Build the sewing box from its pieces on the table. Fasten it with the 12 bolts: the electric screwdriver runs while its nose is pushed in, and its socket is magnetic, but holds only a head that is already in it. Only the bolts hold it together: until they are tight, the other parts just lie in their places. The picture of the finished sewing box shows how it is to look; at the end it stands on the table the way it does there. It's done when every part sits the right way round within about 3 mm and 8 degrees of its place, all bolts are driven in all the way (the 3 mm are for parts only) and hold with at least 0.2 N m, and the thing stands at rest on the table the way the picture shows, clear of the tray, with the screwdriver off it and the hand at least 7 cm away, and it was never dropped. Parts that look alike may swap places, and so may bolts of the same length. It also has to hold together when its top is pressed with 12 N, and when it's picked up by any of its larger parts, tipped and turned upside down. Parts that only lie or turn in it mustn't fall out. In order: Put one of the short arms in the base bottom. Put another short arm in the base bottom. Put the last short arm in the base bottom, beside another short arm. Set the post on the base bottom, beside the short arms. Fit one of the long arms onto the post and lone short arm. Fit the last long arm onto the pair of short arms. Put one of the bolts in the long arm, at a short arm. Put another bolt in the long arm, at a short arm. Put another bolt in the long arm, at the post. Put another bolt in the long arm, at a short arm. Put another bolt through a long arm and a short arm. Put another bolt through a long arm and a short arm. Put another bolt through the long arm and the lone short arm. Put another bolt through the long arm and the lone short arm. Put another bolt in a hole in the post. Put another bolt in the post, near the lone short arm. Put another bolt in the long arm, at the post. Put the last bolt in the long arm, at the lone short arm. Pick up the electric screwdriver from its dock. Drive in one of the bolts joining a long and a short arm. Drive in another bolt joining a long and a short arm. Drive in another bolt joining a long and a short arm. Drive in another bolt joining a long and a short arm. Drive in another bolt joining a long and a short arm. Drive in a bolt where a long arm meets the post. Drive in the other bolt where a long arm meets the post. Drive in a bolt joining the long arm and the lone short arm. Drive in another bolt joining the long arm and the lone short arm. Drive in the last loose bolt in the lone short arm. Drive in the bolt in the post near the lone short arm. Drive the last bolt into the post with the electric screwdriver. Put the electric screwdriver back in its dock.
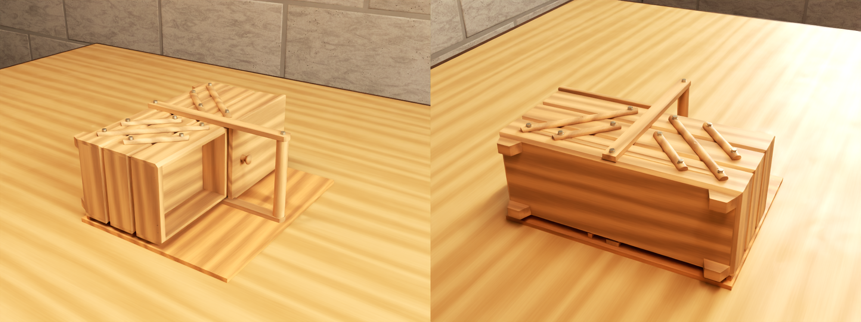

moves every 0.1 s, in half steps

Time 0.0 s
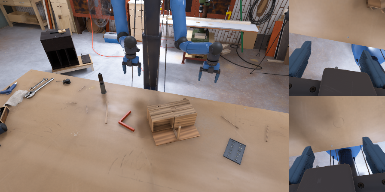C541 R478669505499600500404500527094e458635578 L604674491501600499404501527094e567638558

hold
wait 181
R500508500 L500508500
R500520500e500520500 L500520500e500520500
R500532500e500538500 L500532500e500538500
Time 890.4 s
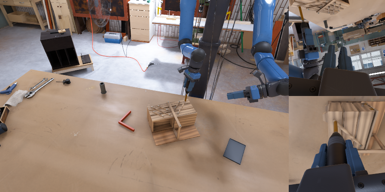C541 R567675470488599494543500410033e572637551 L605646420416547527452460422010e666615482

hold
hold
R500506500
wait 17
R500502500
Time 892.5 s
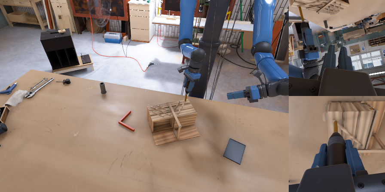C541 R567675471488599494542500409033e572637551 L605646420416547527452460422010e666615482

R500488500
R496478500
R477472496
R462474496
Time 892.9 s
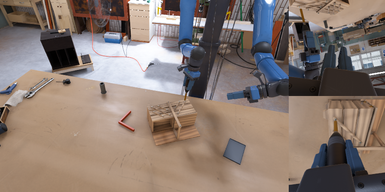C541 R565671470488599494542500409033e571637550 L605646420416547527452460422010e666615482

R462482496
R471488497
R486492497
hold
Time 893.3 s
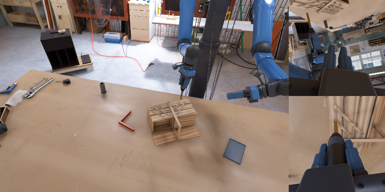C541 R558668469489599494541500409033e570636548 L605646420416547527452460422010e666615482

hold
hold
R500498500
hold
hold
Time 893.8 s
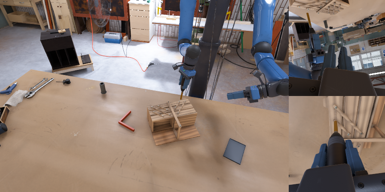C541 R558668469488599494542500409033e570636548 L605646420416547527452460422010e666615482

hold
hold
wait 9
R498498501499500498500
R492502501499500496500
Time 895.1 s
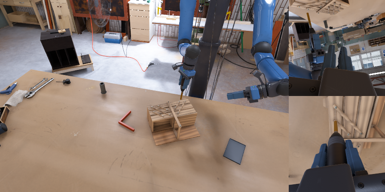C541 R558668469489599494542499409033e570636548 L605646420416547527452460422010e666615482

R486504502495500493500
R482508503494500491500
R483510505495500493500
R489510504497500497500
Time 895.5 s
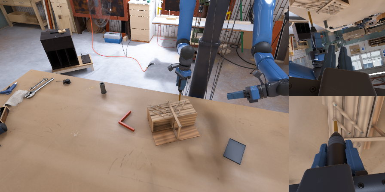C541 R554671469495599491541494409033e568637550 L605646420416547527452460422010e666615482

R496508501499500498500
R500504500
R500500500
R500500500
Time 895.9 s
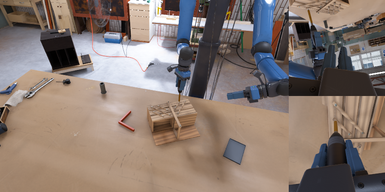C541 R554672469495599491541493409033e568637551 L605646420416547527452460422010e666615482

R500500500
R502500499
hold
R504500499501500502500
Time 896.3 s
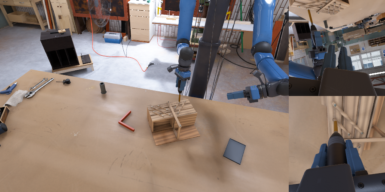C541 R554672469495599490541493409033e568637551 L605646420416547527452460422010e666615482

R506500498502500506500
R507502497505500507500
R507502497505500507500
R506502500505500507500
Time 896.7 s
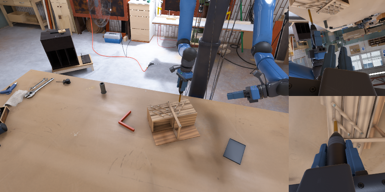C541 R556672468490599492542497409033e569636549 L605646420416547527452460422010e666615482

R504504499504500505500
hold
hold
R500504500
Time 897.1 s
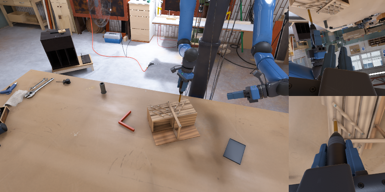C541 R556673468489599494542500409033e569636548 L605646420416547527452460422010e666615482

hold
R499504498
hold
R498504501
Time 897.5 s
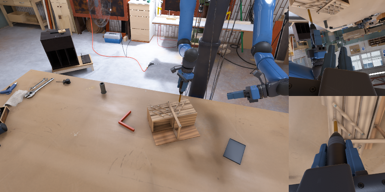C541 R556673468488599494542500409033e569636548 L605646420416547527452460422010e666615482

R498506501
hold
hold
hold
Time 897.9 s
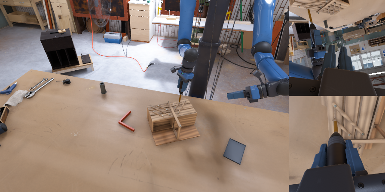C541 R556673468489599494542499409033e569636548 L605646420416547527452460422010e666615482

hold
hold
hold
hold
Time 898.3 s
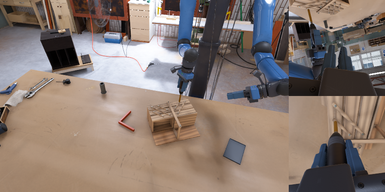C541 R556673468488599494542499409033e569636548 L605646420416547527452460422010e666615482

hold
hold
hold
hold
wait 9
